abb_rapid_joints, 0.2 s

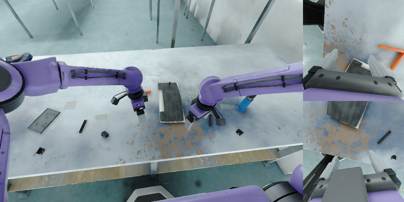R joints 150 41 17 128 -50 -58 39, 401 -252 152, 1 -1 -100, 43 -90 1, 94. L joints 117 8 50 87 -28 -69 -8, 482 -6 144, -11 -10 -99, 98 13 -12, 94. Torso joints 733. Base. Camera 125 -11 683, 61 -8 -78, -14 -99 0
T_ROB_R: MoveAbsJ [150.0,41.2,16.7,127.7,-49.6,-57.8,39.3], vmax, fine, tool0;
T_ROB_R: g_MoveTo 94.0;
T_ROB_L: MoveAbsJ [117.0,7.9,50.5,87.4,-28.3,-68.7,-7.8], vmax, fine, tool0;
T_ROB_L: g_MoveTo 94.0;
Set_torso [733.3];
Set_base [0.0,0.0,0.0];

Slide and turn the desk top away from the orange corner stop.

T_ROB_R: MoveAbsJ [149.8,41.2,16.7,127.6,-49.7,-57.7,39.3], vmax, fine, tool0;
T_ROB_L: MoveAbsJ [104.3,9.2,62.4,80.9,-39.4,-66.3,-16.5], vmax, fine, tool0;
Set_torso [734.2];
Set_base [0.1,0.0,0.0];
